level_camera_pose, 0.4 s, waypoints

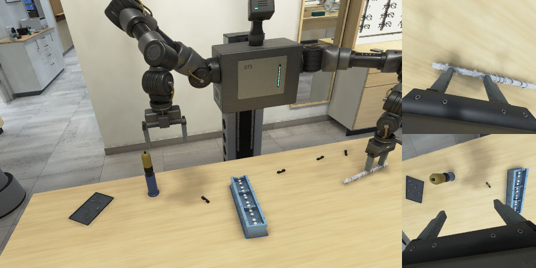R -145 459 743, 0 100 0, 98 0 18, 110. L 686 715 875, 0 100 0, -91 0 -41, 70. Base. Camera 744, -3 51 86, 100 7 0
R464615436500600500598500518110 L672679469500600500409500459070 B500500500

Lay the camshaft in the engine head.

L673679466500600500409500458070
